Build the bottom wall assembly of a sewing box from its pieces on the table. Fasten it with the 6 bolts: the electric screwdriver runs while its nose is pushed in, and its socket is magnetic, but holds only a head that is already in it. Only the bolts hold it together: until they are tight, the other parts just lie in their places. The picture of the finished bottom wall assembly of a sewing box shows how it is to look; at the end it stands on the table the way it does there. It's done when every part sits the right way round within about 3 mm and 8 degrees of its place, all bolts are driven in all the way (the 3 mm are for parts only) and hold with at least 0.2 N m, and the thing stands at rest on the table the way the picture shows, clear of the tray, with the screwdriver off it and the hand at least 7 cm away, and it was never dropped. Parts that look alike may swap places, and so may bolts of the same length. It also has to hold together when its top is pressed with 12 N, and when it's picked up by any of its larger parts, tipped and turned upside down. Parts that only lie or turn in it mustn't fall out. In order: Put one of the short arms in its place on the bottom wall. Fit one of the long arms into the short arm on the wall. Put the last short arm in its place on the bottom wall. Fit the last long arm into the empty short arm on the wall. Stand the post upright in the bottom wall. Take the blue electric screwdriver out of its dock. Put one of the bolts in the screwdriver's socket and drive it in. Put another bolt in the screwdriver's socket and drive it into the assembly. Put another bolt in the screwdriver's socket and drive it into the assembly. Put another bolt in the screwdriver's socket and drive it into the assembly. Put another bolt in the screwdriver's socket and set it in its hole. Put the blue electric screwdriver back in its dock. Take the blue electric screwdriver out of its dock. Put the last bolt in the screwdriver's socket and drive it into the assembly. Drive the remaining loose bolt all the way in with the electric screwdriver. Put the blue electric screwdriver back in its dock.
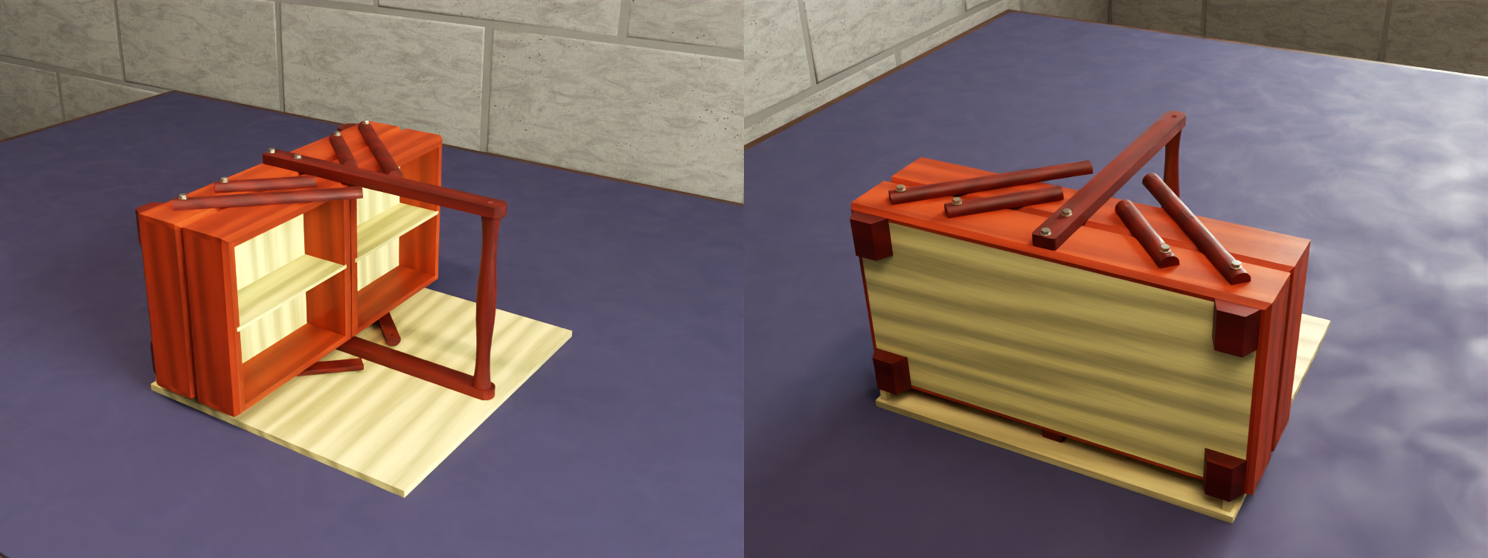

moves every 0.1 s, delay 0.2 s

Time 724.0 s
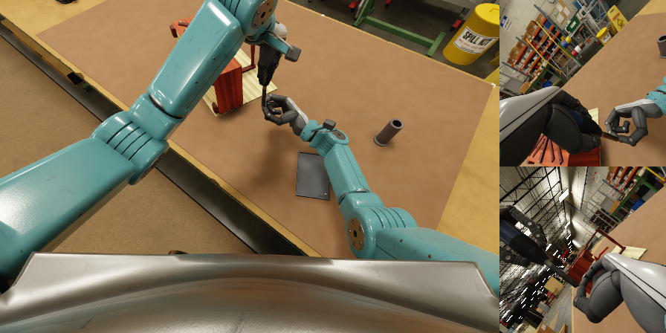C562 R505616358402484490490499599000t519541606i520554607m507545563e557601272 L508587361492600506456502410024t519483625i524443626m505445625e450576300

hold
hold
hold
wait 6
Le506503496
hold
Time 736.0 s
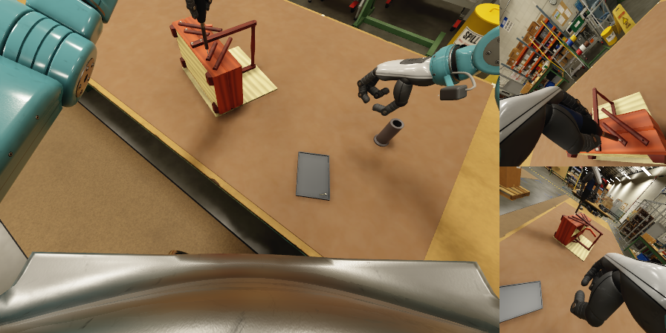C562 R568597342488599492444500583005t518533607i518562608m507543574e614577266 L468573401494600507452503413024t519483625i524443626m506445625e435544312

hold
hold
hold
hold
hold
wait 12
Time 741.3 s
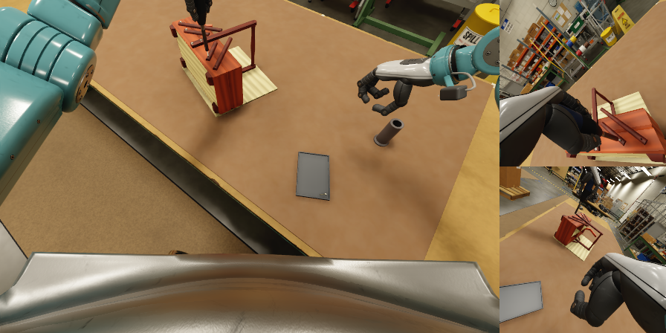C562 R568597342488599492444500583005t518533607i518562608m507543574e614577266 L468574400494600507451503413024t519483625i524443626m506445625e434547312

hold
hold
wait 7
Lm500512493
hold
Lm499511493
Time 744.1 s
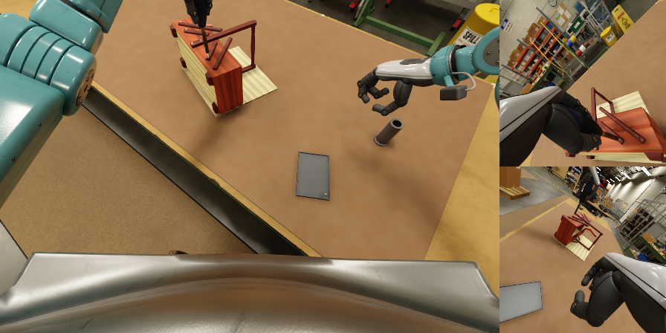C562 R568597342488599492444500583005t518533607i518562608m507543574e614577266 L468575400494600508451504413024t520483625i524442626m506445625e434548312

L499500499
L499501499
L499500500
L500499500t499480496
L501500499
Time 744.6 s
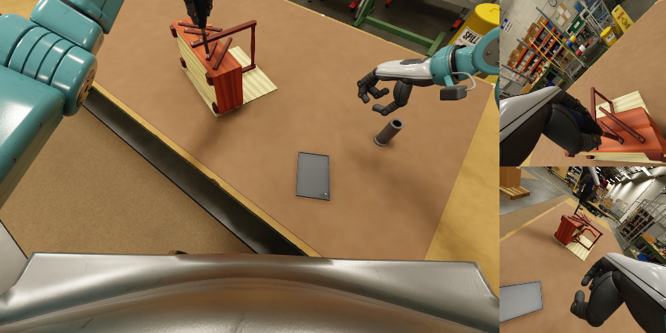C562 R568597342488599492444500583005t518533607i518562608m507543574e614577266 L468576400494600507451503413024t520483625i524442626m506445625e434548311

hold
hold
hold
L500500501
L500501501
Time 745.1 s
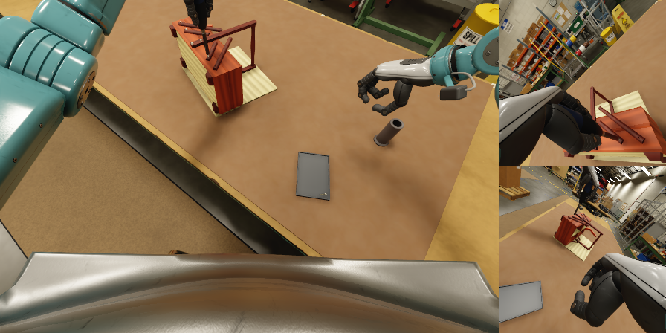C562 R568597342488599492444500583005t518533607i518562608m507543574e614577266 L468576400494600508451503413024t520483625i524442626m506445625e433549311

hold
hold
hold
hold
Le512508499
hold
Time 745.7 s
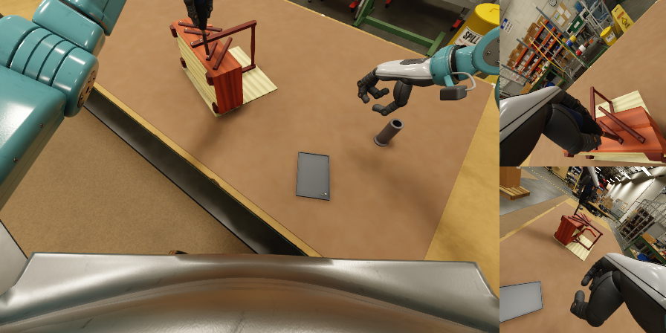C562 R568597342488599492444500583005t518533607i518562608m507543574e614577266 L468576400494600507451503413024t520483625i524443626m506445625e434549311

hold
hold
hold
hold
L501500500
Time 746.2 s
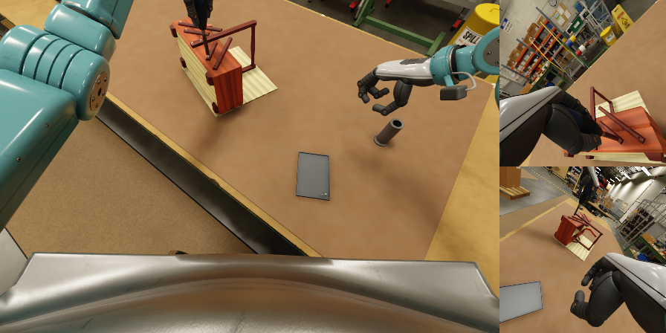C562 R568597342488599492444500583005t518533607i518562608m507543574e614577266 L468576400494600507451503413024t520483625i524443626m506445625e437551311

L500501500
hold
L500501500
hold
hold
hold
hold
hold
L500500500
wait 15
L500501500t500475495i497511496m499514492
L500504500t501469492i497514495m498517490
L500507500
L500509499t500468491i497514494m496516490
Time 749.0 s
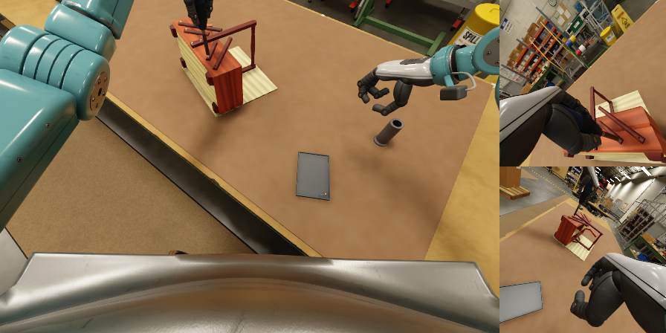C562 R568597342488599492444500583005t518533607i518562608m507543574e614577266 L468577400494599508451504413024t520483625i524443626m508445625e437551311

L500511499499500499500
L500512500
L500511501m498517490
L500513501i498513495m498516490
L501514500
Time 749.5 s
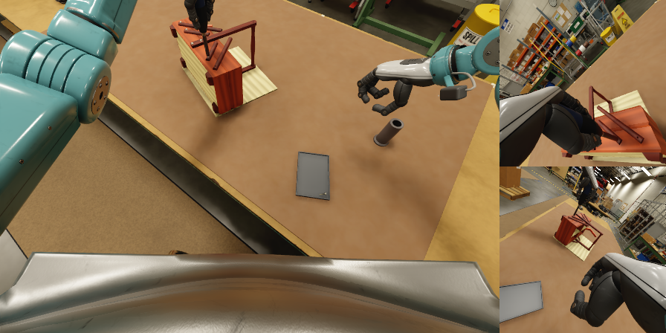C562 R568597342488599492444500583005t518533607i518562608m507543574e614577267 L468578400494600508451504413024t520483624i523443626m506446625e437552311

L499515500t499468492i497515494m499513494
L500516500m498512494
L500501502500500500500
Lm498512493
hold
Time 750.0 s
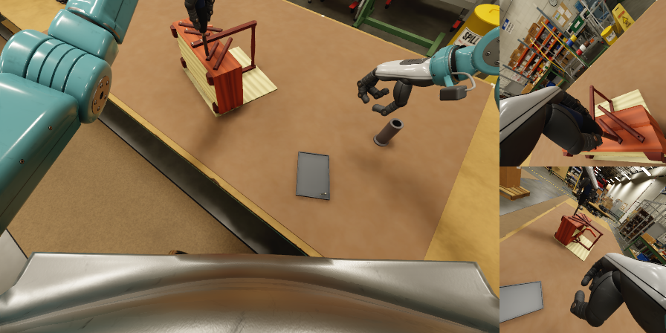C562 R568597342488599492444500583005t518533607i518562608m507543574e614577267 L468579401493599509451504413023t522484624i524444626m507447625e437552312

hold
hold
Lt494469491
hold
hold
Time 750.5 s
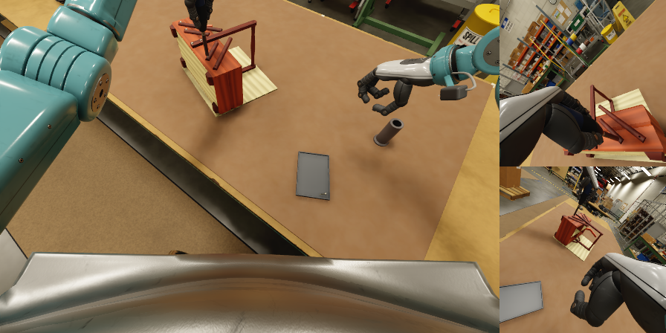C562 R568596342488599492444500583005t518533607i518562608m507543574e614577267 L468578401492599508452503412023t524483624i523443626m506447625e437551311

hold
hold
L499506501
L499509501
L499511501
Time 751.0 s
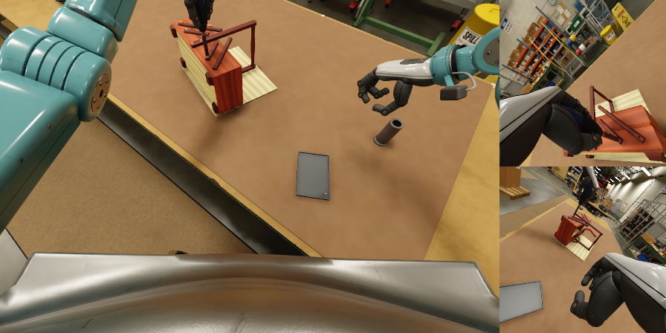C562 R568597342488599492444500583005t518533607i518562608m507543574e614577267 L468578400493599508451503413023t521483624i524443626m506447625e437551311

L499512501
L499514501t496468492
L499515501
L498516502t497468492
L498517502
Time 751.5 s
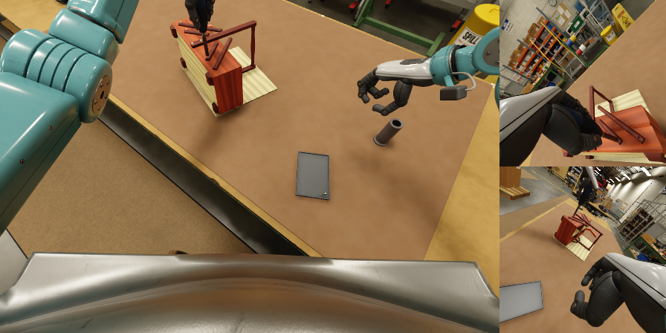C562 R568597342488599492444500583005t518533607i518562608m507543574e614577267 L468578401493599509451504413023t521484624i524444626m506447625e437552312

hold
hold
L498518501500501500500
hold
hold
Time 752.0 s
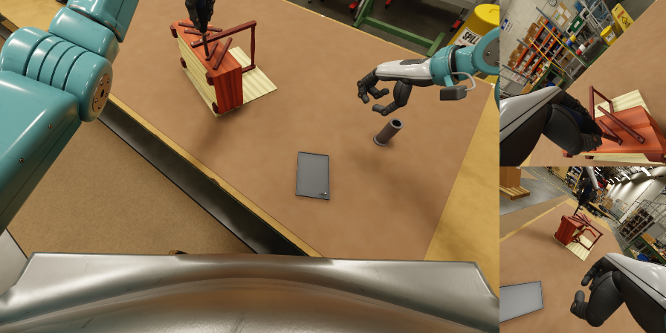C562 R568597342488599492444500583005t518533607i518562608m507543574e614577267 L468578401493599508451504413023t520484624i524444626m506447625e437551312

hold
hold
L497519501499500500500
L497518501
hold
hold
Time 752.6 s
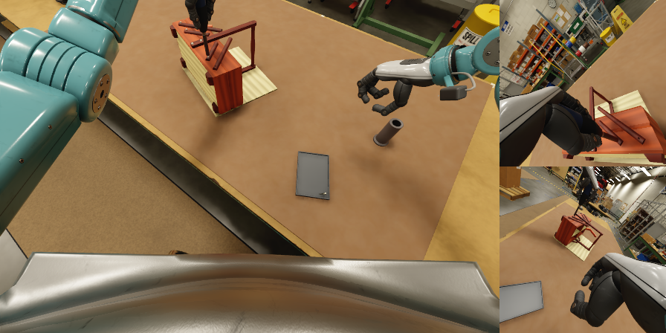C562 R568596342488599492444500583005t518533607i518562608m507543574e614577267 L468578401494599509450504414023t520484624i524444626m506447625e437551312

hold
hold
L498519501
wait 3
L497519501499500500500
hold
L497518501
hold
hold
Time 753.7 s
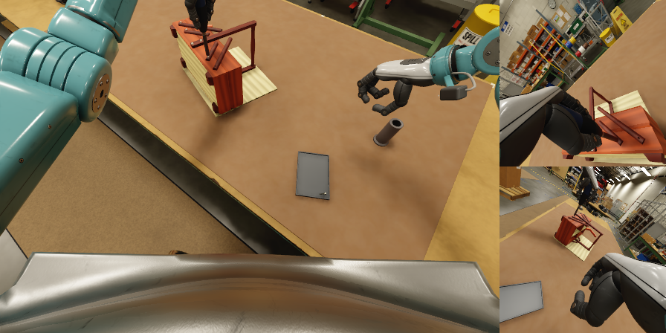C562 R568596342488599492444500583005t518533607i518562608m507543574e614577267 L468578401494599509450504414023t520484624i524444626m506447625e437551312

L498519501
hold
hold
hold
L498519501499501500500
hold
hold
L497518501
hold
hold
L498519501
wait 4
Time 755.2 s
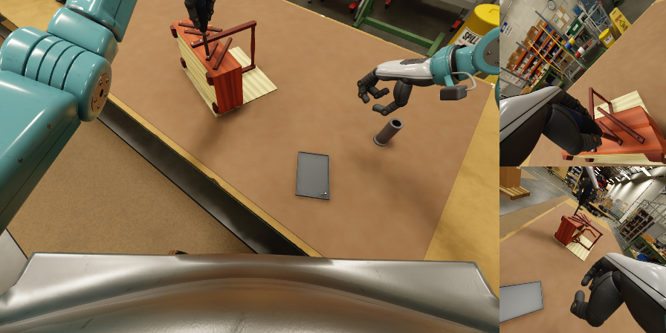C562 R568596342488599492444500583005t518533607i518562608m507543574e614577267 L469578401494599509449504414023t520484624i524444626m506447625e437551312

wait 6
L498519501499501500500
hold
hold
hold
hold
Le512517496
hold
hold
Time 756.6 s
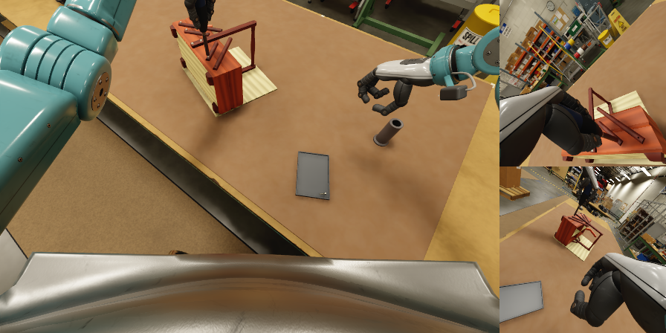C562 R568596342488599492444500583005t518533607i518562608m507543574e614577267 L469578401494599509448504415023t520484624i524444626m506447625e437551312

hold
hold
L498517501t498470493i497513495m500511494
L498511501t498472494i498512495m500510495
L498505501t497474495i498511496m499509495
L498500501t497476495i498510496m498509495
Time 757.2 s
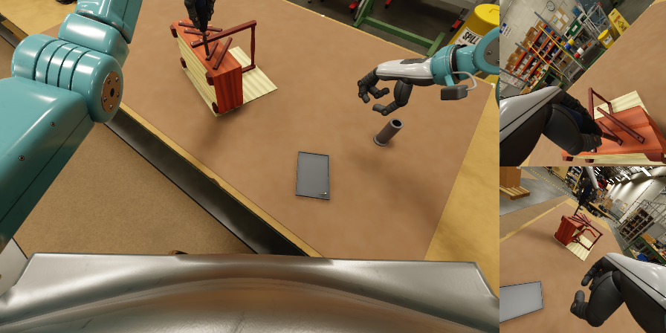C562 R568596342488599492444500583005t518533607i518562608m507543574e614577267 L468578401494599508448504415024t520484624i523444626m507447625e440552312

L499497501
L499497501t497477495m499508495
L499497501t497478496
L499494500i498510496
L500490500t497479496
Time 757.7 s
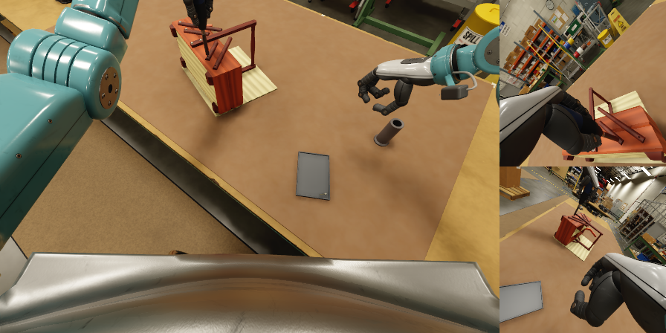C562 R568596342488599492444500583005t518533607i518562608m507543574e614577266 L468577400494600507448503415024t520484624i524443626m506446625e441551311

L500487500
L500488500
L500487500
L500487500
L501491499
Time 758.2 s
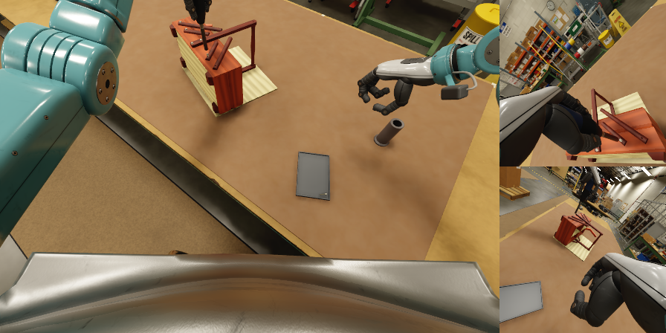C562 R568596342488599492444500583005t518533607i518562608m507543574e614577266 L468572400494600508448504415024t519483625i524443626m506445625e441549312

L501494500t498480496
R500501500 L500497500
hold
Lm500509496
hold
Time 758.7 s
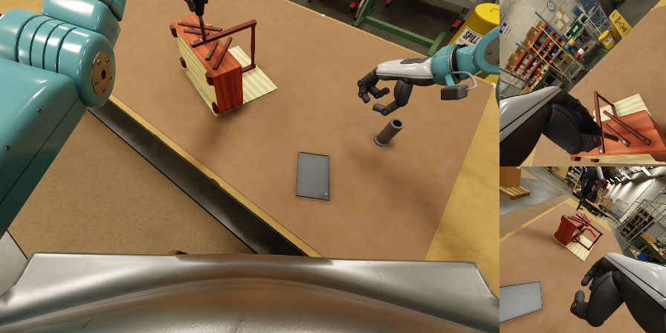C562 R568596342488599492444500583005t518533607i518562608m507543574e614577266 L468568400494600508448504415024t519483624i524443626m506445625e441546312

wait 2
Lm499509495
Li497511496
hold
Lt499480496
hold
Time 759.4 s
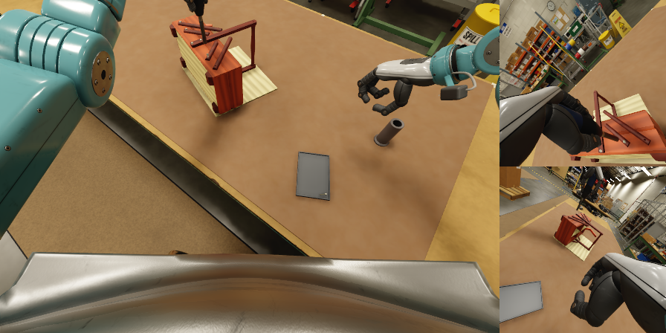C562 R568596342488599492444500583005t518533607i518562608m507543574e614577266 L468568400494600508448504415024t519484624i524443626m506445626e441546312

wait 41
Li498512495
hold
hold
hold
hold
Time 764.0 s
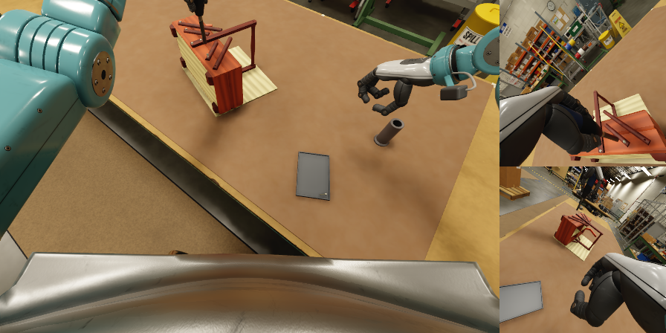C562 R568597342488599492444500583005t518533607i518562608m507543574e614577266 L468569400494600508448504415024t519484624i524443626m506445626e441546312

hold
hold
hold
hold
hold
hold
hold
hold
hold
Lt500480496
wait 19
Lt499480496
hold
hold
hold
hold
hold
hold
hold
hold
L500496500
L499493500
L499490499
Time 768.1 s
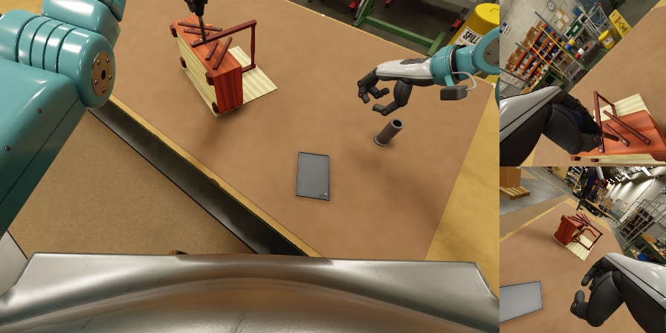C562 R568597342488599492444500583005t518533607i518562608m507543574e614577266 L468569400494600508448504415024t520484624i524443626m506446626e441546312

L499490499
hold
L500497500
hold
hold
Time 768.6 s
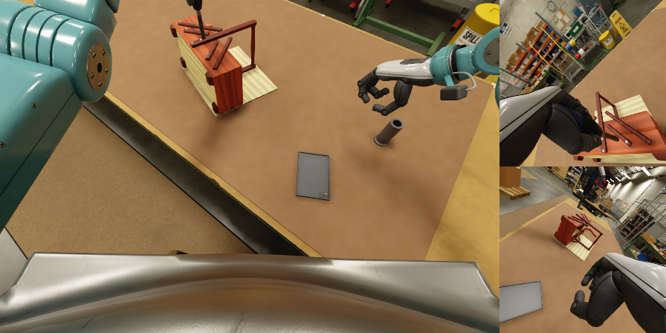C562 R568597342488599492444500583005t518533607i518562608m507543574e614577266 L467565400494600508448504415024t520484624i524443626m506446626e441544312

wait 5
B500498497
B499494488
L501498499 B497487475
L503498499500500501500 B495480461
B493474450
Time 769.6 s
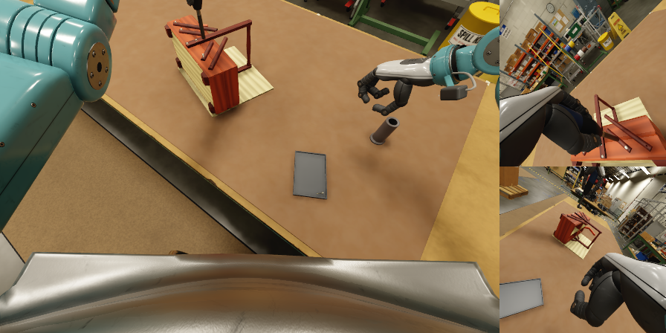C562 R568596342488599492444500583005t518533607i518562608m507543574e615577266 L468565400495600508448504415024t520484624i524443626m506446626e442544312

L502498499 B492470441
B491466434
B491464429
B490463426
B490463427
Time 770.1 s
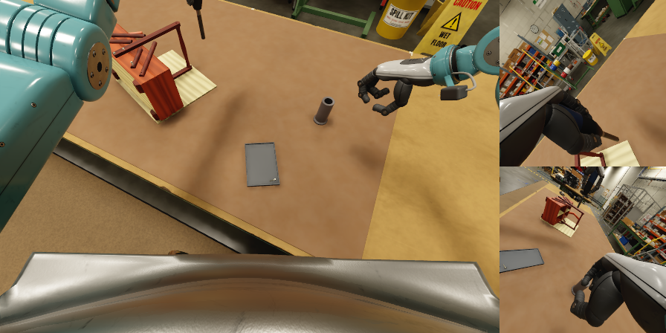C562 R568597342488599492444500583005t518533607i518562608m507543574e611577270 L468565400494600508448503415024t520484624i524443626m506446626e437544311

B490465430
B491468436
B493472443
B494476453
B496482464
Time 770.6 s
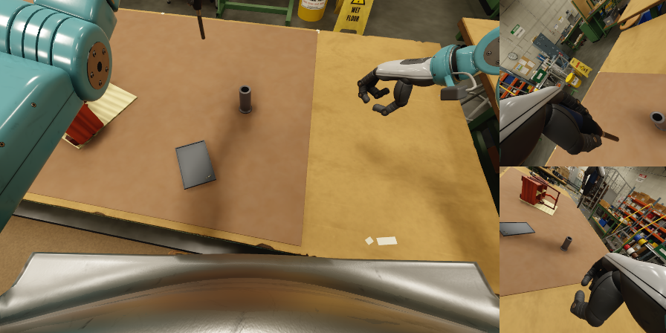C562 R568597342488599492444499583005t518533607i518562608m507543574e611577269 L467565400493599508448503415024t520484624i524443626m506446626e437543311

B498489477
B499495490
hold
hold
hold
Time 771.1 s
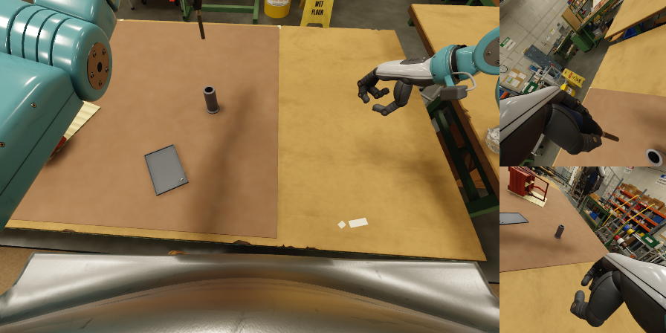C562 R568597342488599492444500583005t518533607i518562608m507543574e614577266 L467565400493599508448503415024t520484624i524443626m506446626e441544312

Li497511496
hold
hold
hold
hold
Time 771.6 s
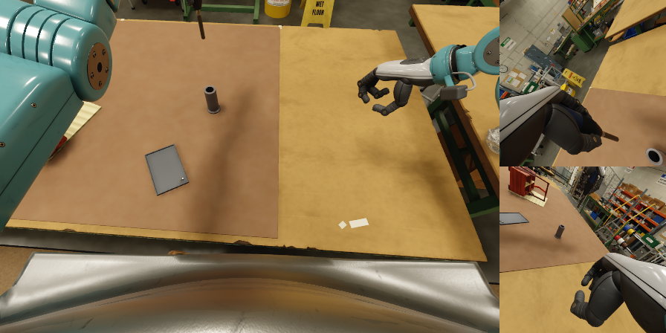C562 R568597342488599492444500583005t518533607i518562608m507543574e614577266 L467565400494599508448503415024t520483624i523443626m506446626e441544312

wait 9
L500499498500501500500t498480496
L500499492500504500500
L499502485500507500500
L499510479500509500500
L499522477500509499500
L499537484499506500500
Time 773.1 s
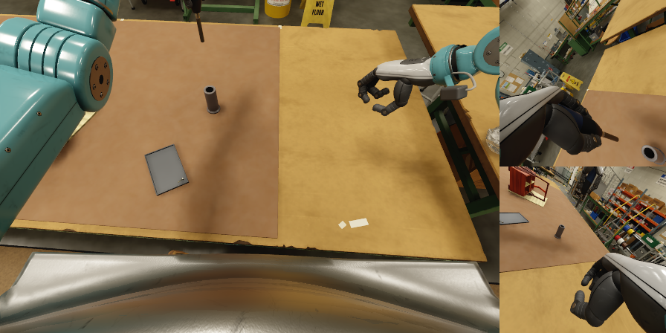C562 R568597342488599492444500583005t518533607i518562608m507543574e614577266 L467566396494599509442504419024t519483624i523443626m506446626e439548312

L500547493499503500500
L500549498
L500544498500501500500
L500532498500501500500
L500520498
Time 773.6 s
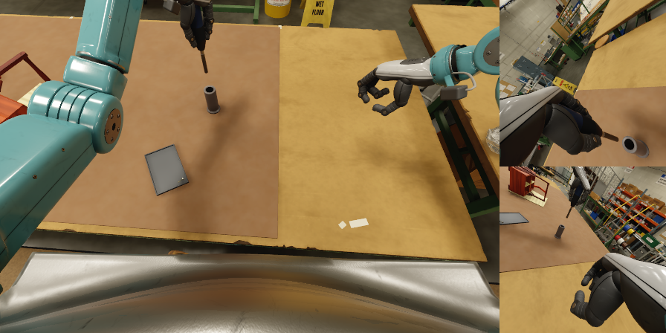C562 R568597342488599492444500583005t518533607i518562608m507543574e614577266 L467587391495599509436504423024t519483624i523443626m506446626e435566306

L500509499
hold
hold
hold
hold
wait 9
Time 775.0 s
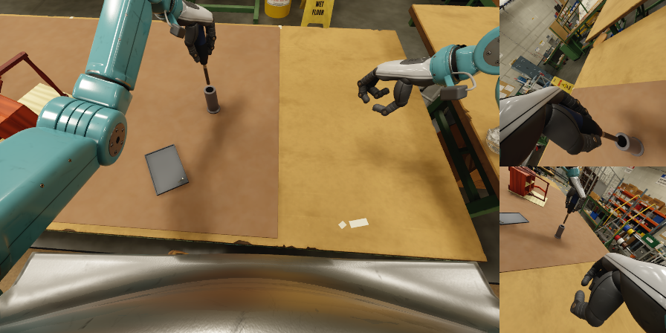C562 R568597342488599492444500583005t518533607i518562608m507543574e614577266 L467595390496599509435504424024t519483624i523443626m506446626e435571304

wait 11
L500503500
L500509501499500500500
L499515501
L500519501
L500522501
L500523500
L500523500
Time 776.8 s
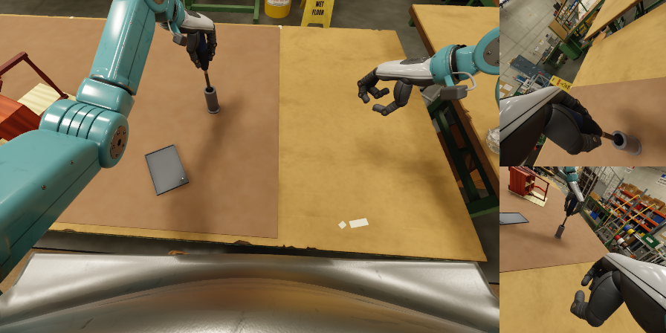C562 R568597342488599492444500583005t518533607i518562608m507543574e614577266 L467602391496600508435503424024t519483624i523443626m506445626e435573303

L500523499
L500520500
L499518499
L499511500
hold
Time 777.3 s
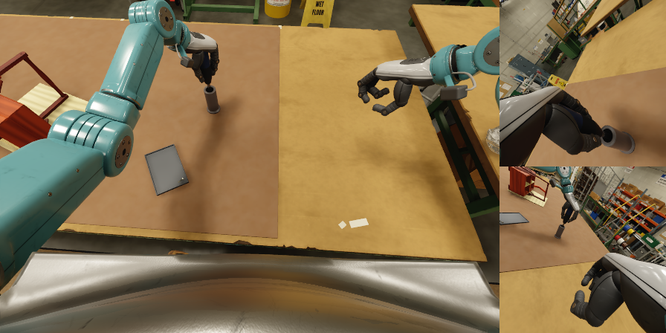C562 R568597342488599492444500583005t518533607i518562608m507543574e614577266 L467613391496600508436503424024t519483624i523443626m506445626e436576301

hold
hold
hold
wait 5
L500501500
L500504500
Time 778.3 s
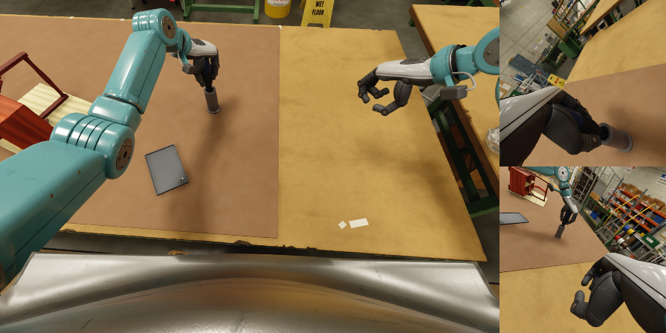C562 R568597342488599492444500583005t518533607i518562608m507543574e614577266 L467616391496600508436504424024t519483624i523443626m506445626e436576301

L501505499
L500505499
L500505500
L500505500
L500499500
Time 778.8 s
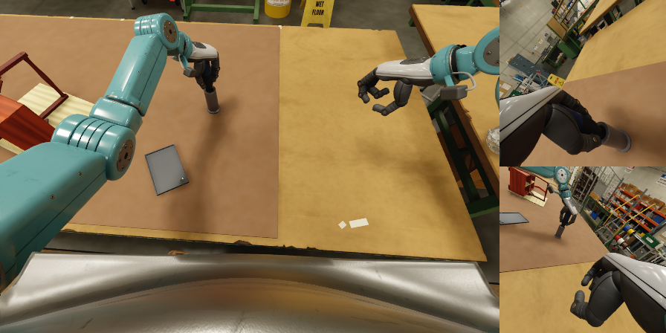C562 R568597342488599492444500583005t518533607i518562608m507543574e614577266 L467619391496600508436504424024t519483624i523443626m506446626e436577300

hold
hold
hold
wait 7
L500500501t499480497
L499500501
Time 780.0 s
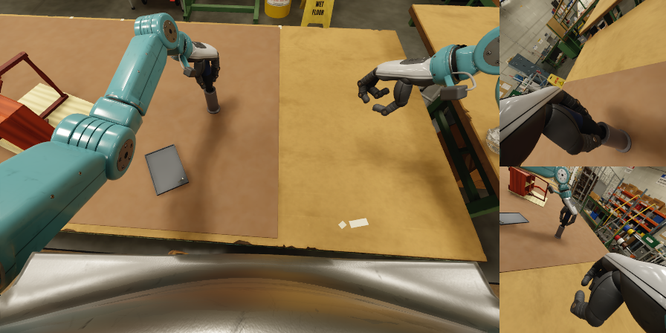C562 R568597342488599492444500583005t518533607i518562608m507543574e614577266 L467618391496600508436504424024t519484624i523443626m506446625e436577300

L498500499
L498501498t499480496
L501501498
L502501499
L502501501
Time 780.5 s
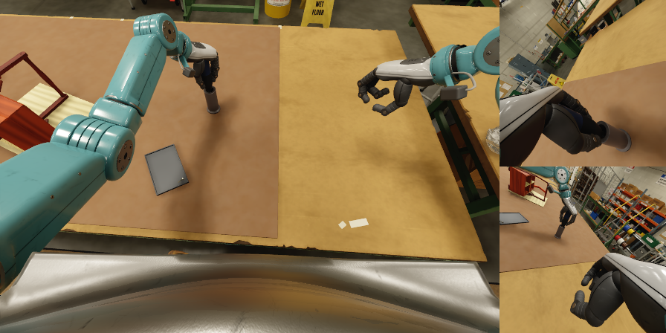C562 R568597342488599492444500583005t518533607i518562608m507543574e614577266 L466618391496600509436504424024t519483625i523443626m506445626e436577300

L500501502
L498500501
L498500500
L500500500
hold
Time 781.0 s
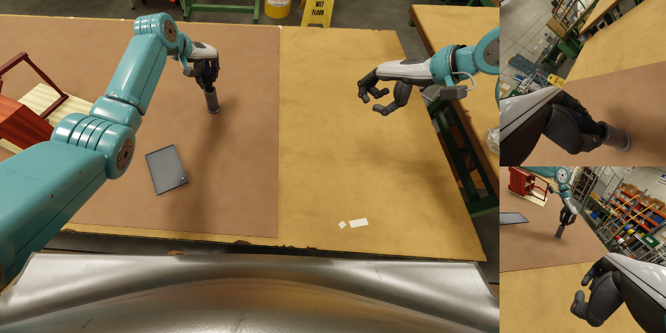C562 R568597342488599492444500583005t518533607i518562608m507543574e614577266 L466618391496600508436503424024t519484625i523443626m506445625e436576301

L501500500
Lt500480496
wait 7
L500501500t500485498i499508497m500507497
Lt500495500i500503499m500502499
Lt500501500i500499500m500499500
Lt500501500i499499500
Lt500501500i499498500m500498500
Lt500502500i500498500m500498500
Lt499504499i500493499m500493499
Lt497508499i500484499m500482499
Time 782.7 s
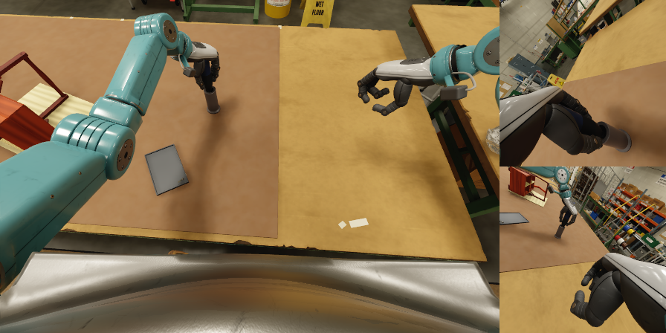C562 R568597342488599492444500583005t518533607i518562608m507543574e614577266 L467618391496600508436504424029t520486625i523441626m506443626e436576300

Lt496513499i500482500m500481500
Lt496514499i500482500m500480500
Lt496511499
hold
Lt498502500
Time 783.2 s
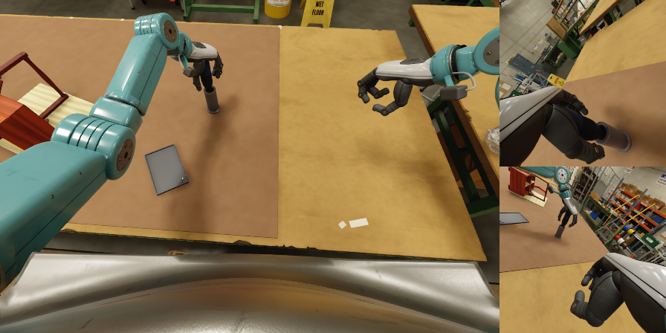C562 R568597342488599492444500583005t518533607i518562608m507543574e614577266 L467618391496600508436504424068t515502624i523419625m507419626e436577301

Lt499499500
Lt500498501
Lt501497501
Lt501496501
Lt501496501
Lt501496500
Lt501497500
